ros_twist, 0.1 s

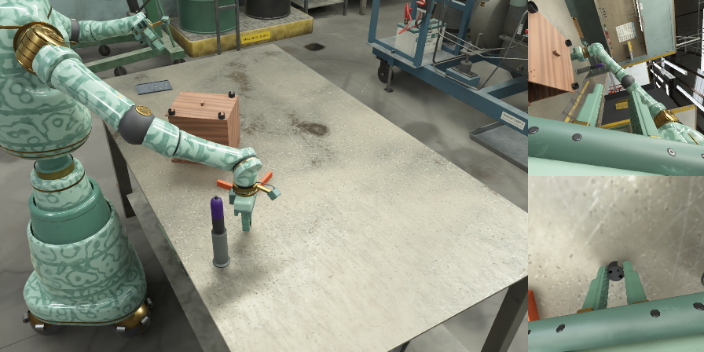R 443 -579 776, 0 0 -100, -59 -81 0, 21. L 424 54 1104, 0 -100 1, -49 0 87, 36. Base. Camera 7 -1523 1711, 37 71 -59, 88 -47 -1

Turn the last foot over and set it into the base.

right_twist: {linear: {x: -0.001, y: -0.001, z: -0.003}, angular: {x: 0.00, y: 0.00, z: 0.00}}
right_gripper: {position: 0.000}
left_twist: {linear: {x: 0.000, y: 0.000, z: 0.000}, angular: {x: 0.00, y: 0.00, z: 0.00}}
left_gripper: {position: 0.036}
cmd_vel: {linear: {x: 0.000, y: 0.000}, angular: {z: 0.00}}
